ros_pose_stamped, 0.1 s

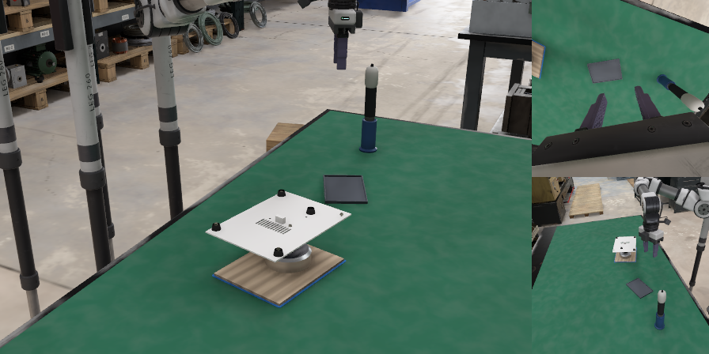R 589 186 290, 0 -1 -100, -49 87 -1, 50. Base. Camera 1153 -1236 670, -43 81 -40, 88 47 -1
pose: {position: {x: 0.5891, y: 0.1857, z: 0.2896}, orientation: {x: 0.252, y: -0.968, z: 0.004, w: 0.003}}
gripper: {position: 0.0500}
base: {forward: 0.0000, left: 0.0000, turn_left: 0.000}

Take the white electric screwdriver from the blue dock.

pose: {position: {x: 0.5902, y: 0.2449, z: 0.2903}, orientation: {x: 0.333, y: -0.943, z: 0.000, w: 0.000}}
